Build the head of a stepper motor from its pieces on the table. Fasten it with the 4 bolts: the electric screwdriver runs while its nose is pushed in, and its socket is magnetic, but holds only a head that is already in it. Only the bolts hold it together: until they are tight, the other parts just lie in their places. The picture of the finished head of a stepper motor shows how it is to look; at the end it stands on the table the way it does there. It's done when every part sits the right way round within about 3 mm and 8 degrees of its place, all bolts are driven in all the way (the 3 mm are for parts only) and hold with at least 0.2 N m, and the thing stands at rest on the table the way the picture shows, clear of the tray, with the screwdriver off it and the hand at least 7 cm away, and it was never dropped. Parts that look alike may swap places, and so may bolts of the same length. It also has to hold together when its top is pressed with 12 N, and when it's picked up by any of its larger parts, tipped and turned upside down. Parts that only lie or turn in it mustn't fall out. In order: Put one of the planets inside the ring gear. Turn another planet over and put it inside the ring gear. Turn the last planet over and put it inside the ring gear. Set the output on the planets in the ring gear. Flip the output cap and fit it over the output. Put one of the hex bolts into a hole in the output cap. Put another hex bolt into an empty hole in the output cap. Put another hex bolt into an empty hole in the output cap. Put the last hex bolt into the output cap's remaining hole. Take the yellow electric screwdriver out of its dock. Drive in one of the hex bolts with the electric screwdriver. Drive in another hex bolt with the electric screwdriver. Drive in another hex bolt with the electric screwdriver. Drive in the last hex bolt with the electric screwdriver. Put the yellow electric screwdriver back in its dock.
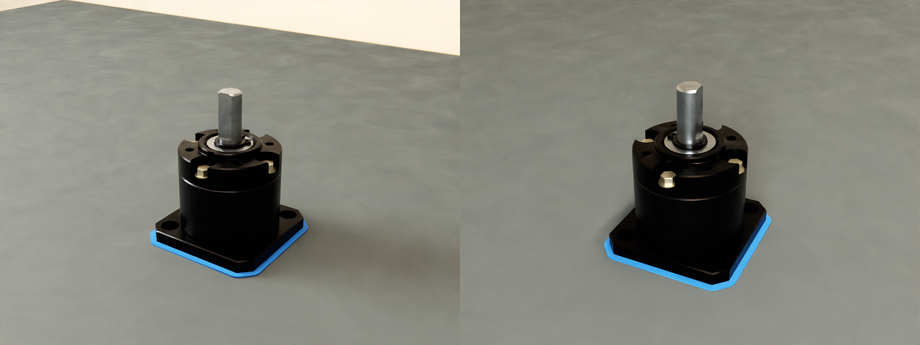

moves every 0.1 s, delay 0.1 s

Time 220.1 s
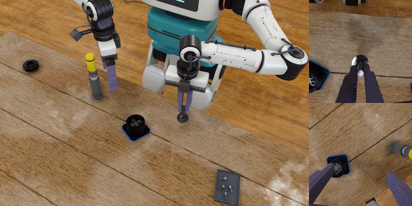C548 R464684448499600499470501595109e422627508 L525707428500600500593500462014e601653428

R461480528501511500500 L468493502500546501500
R459482527501511500500 L468495502499546501500e469494496
R458485527501511500500e482496535 L469496501499546500500
R458488529501512500500 L469496501500546500500
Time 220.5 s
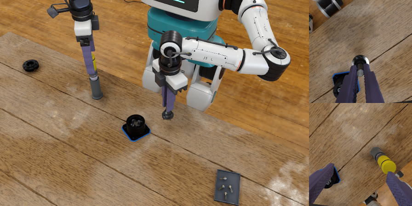C548 R446676459500600499487501599109e411625523 L512705429500600500546500411014e588651426

R458491530501512500500 L468498501500546501500
R457495529501511500500 L467503501500546501500
R457498529501511501500 L468505501499546501500
R458501530500511501500e490504536 L469506502499546501500
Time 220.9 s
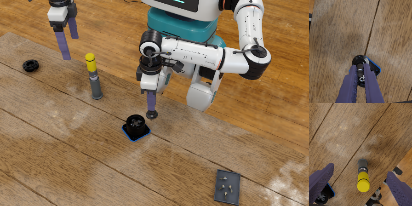C548 R427673472500600500505500600109e404626539 L498705430500600501478501402014e574650426

R459503530500511500500 L473507501499543500500
R459507530500511500500 L477509501500537500500
R459512530501511501500 L482509501500529501500
R460513530501511501500 L489506501500520501500
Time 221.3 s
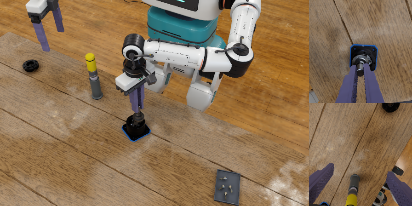C548 R409675485500600499522501598109e400629555 L487709430501600501427501432014e562650428

R462515530501511500500 L494503501499511500500
R464518528500511500500 L498501500500504500500
R464521526500512501500 L500499500
R464523526500512501500
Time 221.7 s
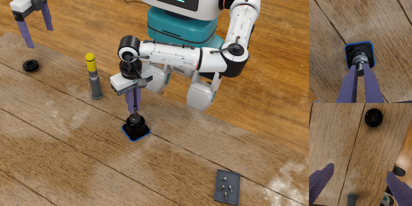C548 R392682497500600500538500593109e399635568 L485710430500600500417501444014e559651429

R465526527501511500500
R466529529500511500500
R469533528500511501500
R471535524500511501500
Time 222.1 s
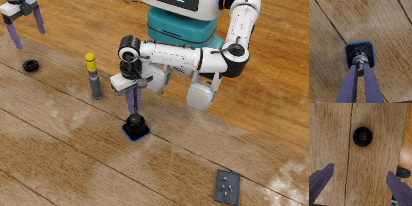C548 R377694509500600500554500584109e400639578 L485710430500600501418501443014e559651429

R473537520500511501500
R476539517500511500500
R479539515500511500500
R483536513500509501500
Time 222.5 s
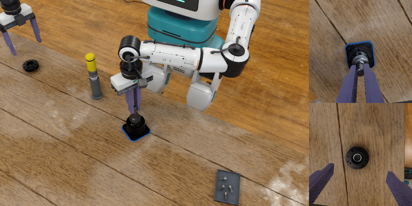C548 R365711517500600501567499574109e401643582 L485710430500600501418501443014e559651429

R488528509500507501500
R492519505500505501500
R495511501500503501500
hold
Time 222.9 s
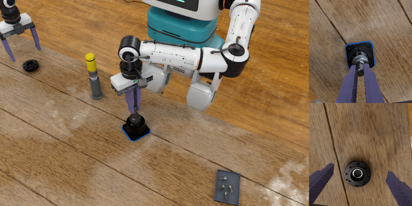C548 R360722520500600501574500567109e401645582 L485710430500600501418501443014e559651429

hold
R500500500
R500500500
hold
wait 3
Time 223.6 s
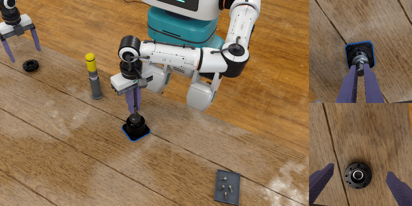C548 R360723520499600501574500567109e401645582 L485710430500600501418501443014e559651429

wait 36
L500501500500501500500
L500503500
L501504500499501500500
L501504500
L501504500
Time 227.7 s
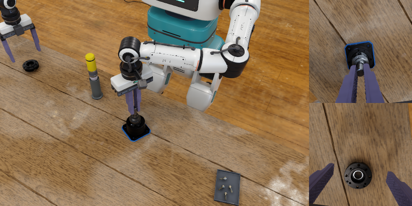C548 R360723520499600501574500567109e401645582 L485711430500600500417500444014e559651429

L500505499
L500505499
L501504500
L501504501
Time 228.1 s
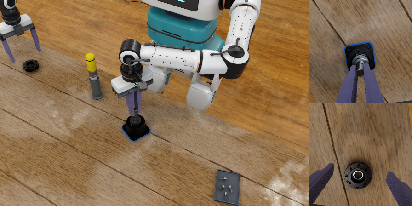C548 R360723520499600501574500567109e401645582 L485714430500600500417500445014e559652429

L500505500
L500505500
L500505500
L501505500
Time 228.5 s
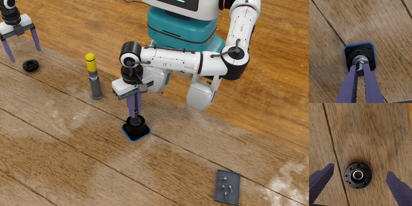C548 R360723520499600501574500567109e401645582 L485716430500600500417500445014e560654429

L501504500
hold
hold
hold
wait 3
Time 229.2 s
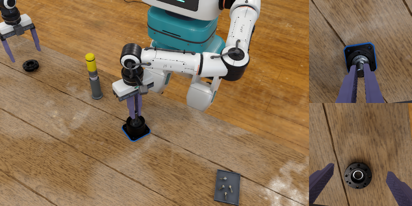C548 R360723520499600501574500567109e401645582 L485717430500600500417500445013e560654429

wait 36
L500502500500500500522
hold
hold
hold
hold
hold
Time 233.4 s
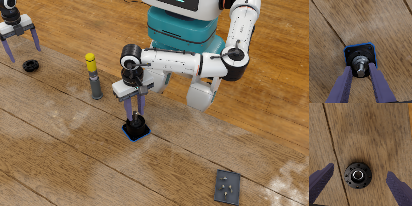C548 R360723520499600501574500567109e401645582 L485718430500600500417500445035e560655429

hold
L500496500
L501492500
L500486500
L500482500
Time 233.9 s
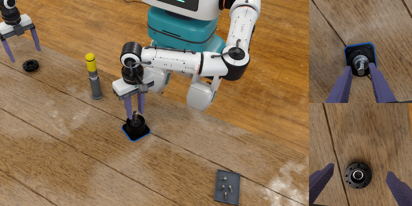C548 R360723520499600501574500567109e401645582 L486715430500600500417500444035e560654429

L499483501
L500488500
L500494500
hold
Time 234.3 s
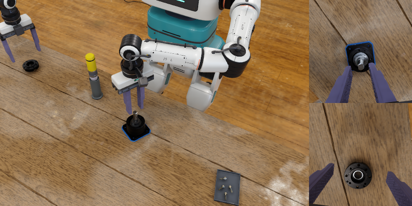C548 R360723520499600501574500567109e401645582 L485709430500600500417500445035e560651429

hold
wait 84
R500500500500499500479
R501501499500495500500
R502503498500489500500
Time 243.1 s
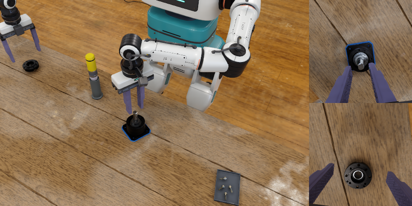C548 R360723520499600501574500567109e401645582 L485709430500600500417500445035e560651429

R503504496500481500500
R503506495500475500500
R504508493500468500500
R504509492500464500500
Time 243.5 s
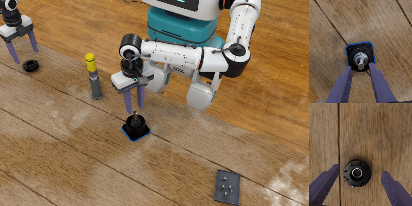C548 R361725519499600501553500585088e401646581 L485709430500600500417500445035e560651429

R504510493500467500500
R503511496500473500500
R503511497500482500500
R502511498500489500500
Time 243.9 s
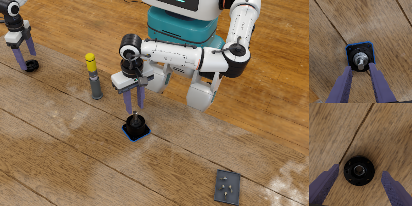C548 R363729517499600500507500600088e401647579 L485709430500600500417500445035e560651429

R501510499
R501509500
R501507500
R500504500
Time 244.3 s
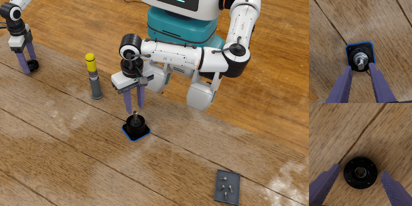C548 R363734516499600500498500600088e400648578 L485709430500600500417500445035e560651429

hold
hold
R500500500
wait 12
R500500500500500500460
R500500500500500500460
R500500500500500500460
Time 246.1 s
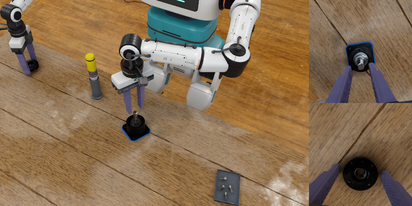C548 R363735516499600500498500600088e400648578 L485709430500600500417500445035e560651429

hold
R500500500500500500460
R500500500500500500490
R500500500500500500490
R500500500500500500490
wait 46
R500500500500500500504 L500500500500500500540
R500499500 L499498500501502502540
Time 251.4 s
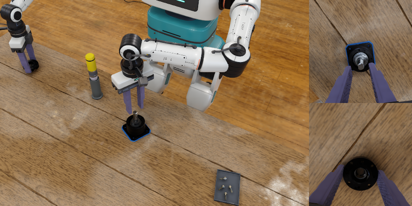C548 R363735516499600500498500600068e400648578 L485709430500600500417500445035e560651429

R500496500 L498494501503505506540
R501489499500500499500 L497487503505509512540
R502482498499500498500 L495480504507513517539
R505474496498501496500 L492473505508517524500
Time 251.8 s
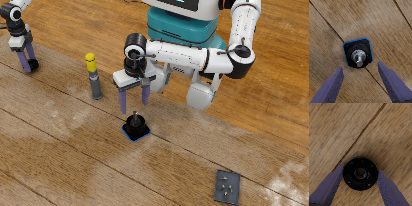C548 R364733516499600500498500600068e400648578 L484706431491599504413494451079e565651428

R511465493497503493500 L490467507509520530500
R518459488495504490500 L490463507508521534500e544518500
R524458484493504487500e500491500 L489461507506521537500
R529460480493505485500 L487459508504519539500
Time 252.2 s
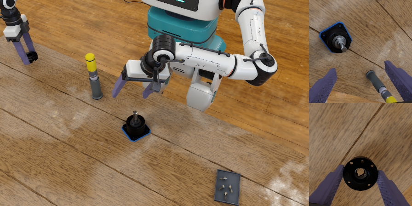C548 R368718513509599494502505600068e401646579 L480692433454586523412460474100e582657426

R533462476493506484500 L486458509502517540500
R535467475493505483500 L485461511500515540500
R534470475493505483500 L484463513499512541500
R536472473493505483500 L484468513498508538500
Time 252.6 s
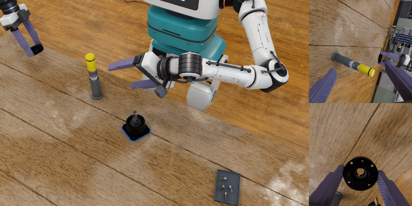C548 R382702503531593483512514598068e400643578 L474674437422547541446416494100e593670431

R538473471494505483500 L485476512498505533500
R541475469494505483500e499498493 L488484511499503525500
R542476467494505482500 L491492508500502517500e489524512
R542477468494504482500e499501493 L495496504499501509500
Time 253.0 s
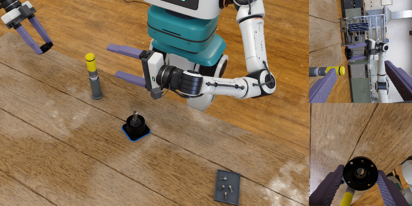C548 R398690491552581472524518595068e400643575 L468663442412507548492400500100e590686440

R540478470494504482500 L497500502500500503500e496508502
R540478470494504483500e499500493 L500499501500500501500
R539481469495504482500 L500502501e499504499
R538479468495503482500e498502488
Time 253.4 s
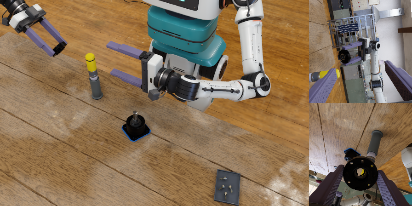C548 R416680478569562462535518592068e399645572 L467663443412500548500400501100e588690442

R539482468496503482500
R539479468495503482500
R540482470495502482500
R539483470496502482500e501523483
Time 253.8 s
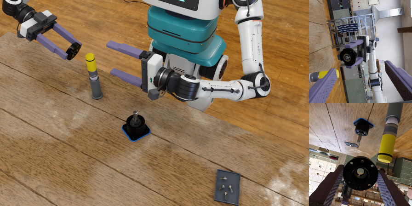C548 R433671464581538456543513589068e399647566 L467662443412500548500400501100e588690442

R540483470496502482500e503532481
R537484473496501483500e505533481
R531485476496501485500e507530481
R523489482497501489500e507525485
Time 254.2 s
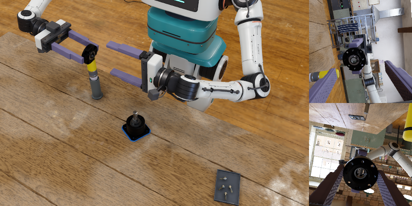C548 R450664452587513453547505588068e400659557 L467662443413500548500400501100e588691441

R516492488498501493500
R509495493499500496500
R504498498500500498500
hold
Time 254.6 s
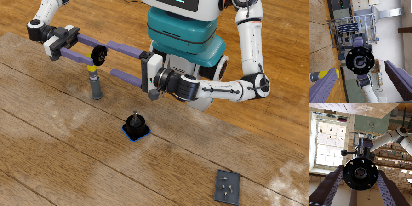C548 R458660446588501452548502588068e402666552 L467662443413500548500400501100e588691441

hold
R500500500
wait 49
L500500500500500500493
L498500500
L496499500
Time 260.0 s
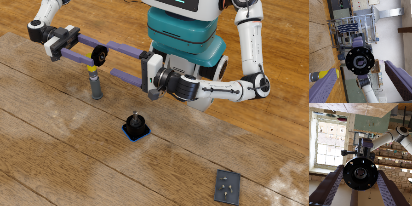C548 R458660446588501452548501588068e402666552 L467662443413500548500400501100e588691441

L493499501500500500493
L489500502499500500500
L487500502
L487500503
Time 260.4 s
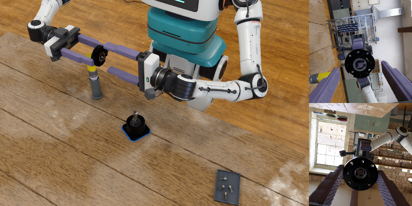C548 R458660446588501452548501588068e402666552 L463662444413500549500400501086e585690441

L488501504
L490501505
L493500505500500500503
L495499504
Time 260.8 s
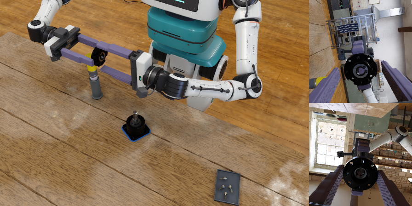C548 R458660446588501452548501588068e402666552 L458662445413501549500400501086e581691441

hold
L499500501
L500500500500500500496
hold
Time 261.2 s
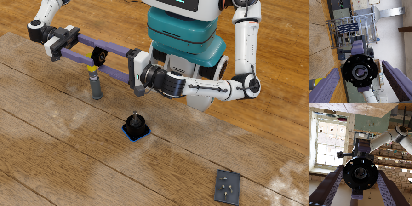C548 R458660446588501452548501588068e402666552 L457662446413501549500400502089e579690441

L500500500
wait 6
L500500500500500500460
L500500500500500500460
L500500500500500500460
hold
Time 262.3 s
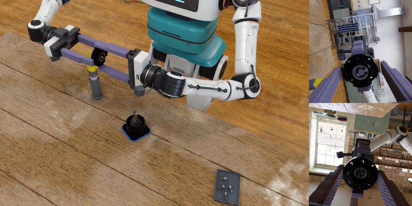C548 R458660446588501452548501588068e402666552 L457662446413501549500400502084e579691441

hold
L500500500500500500460
L500500500500500500490
L500500500500500500490
L500500500500500500490
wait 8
R500500500500500500524
hold
hold
hold
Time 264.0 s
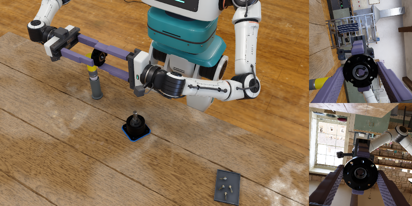C548 R458660446588501452548501588068e402666552 L457662446413501549500400502068e579691441

hold
hold
hold
R498500502e502505501
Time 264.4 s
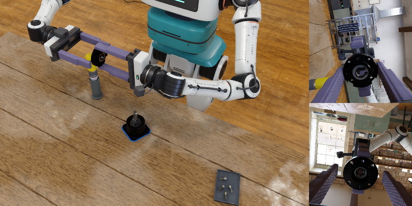C548 R458660446588501452548501588092e402666552 L457662446413501549500400502068e579690441

R494500504
R489501506e502506504
R486501507
R485501508e502508505
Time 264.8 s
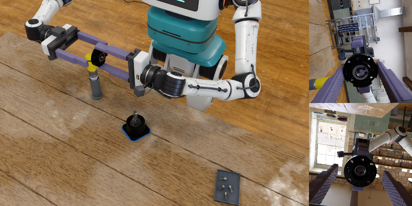C548 R455660448588501452548501588092e403668554 L457662446413501549500400502068e579690441

R485500509
R489501508e503507504
R492500505
R496500502
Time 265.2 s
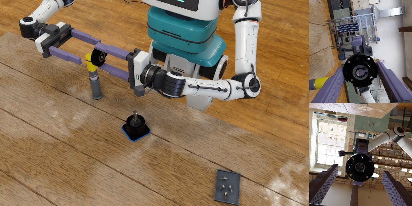C548 R449660451587501452548501587092e404671556 L457662446413501549500400502068e579690441

hold
hold
hold
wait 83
R500500500500500501493 L501501500500500499500
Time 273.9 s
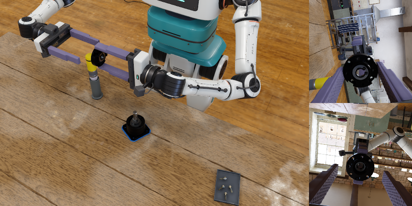C548 R448661451588501452548501588092e404671556 L457662446413501549500400502068e579690441

R500502501502501505500e499500501 L503505499498500495500
R500504504506501512500 L506512499496500489500
R500506507510502520504 L511522497494499481500e514473482
R500509509512502527493 L515531495491498473500
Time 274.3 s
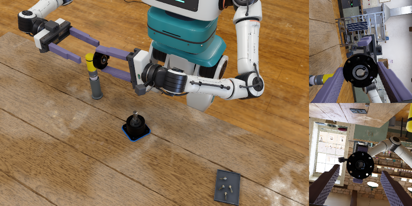C548 R448662452586515451549502587085e403670557 L459666446414513548488401505068e581687439

R498512512514501535500 L519539492488497466500
R495514515515500540500 L522544490487496462500
R494513517514497542500 L526546489486495460500
R493512519512493542493 L529545488485494460500
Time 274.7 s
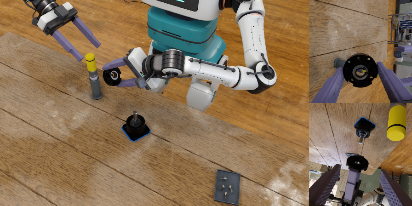C548 R448667458563566459546511588078e399655556 L468684442432563538439423519068e584670430

R492511519510488541493 L529543488483493461500
R492511519509481538495e506473467 L528540488483492463500
R492511518508475534500 L525533489485493468500
R493511517507469530500e507481477 L521526490487494475500
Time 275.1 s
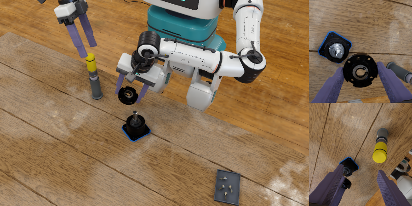C548 R446672466520596479515519597070e401642543 L481702437477596513406475523068e571654427

R494512515507465524500e506479486 L515518493491496483500
R496510512507463518500e505476494 L509508497494498490500
R498509510505466513500e503483498 L503502499497499495500e493494501
R499509507504471508500
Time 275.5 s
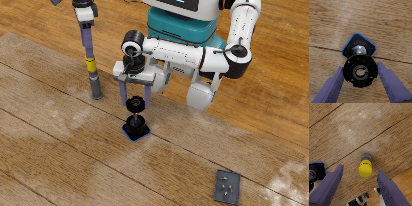C548 R443677472494599491459506591070e403633536 L487709435500600500402500519068e561651428

R500507503503479504500
R501504502502487502500 L500500501
R501501501
hold
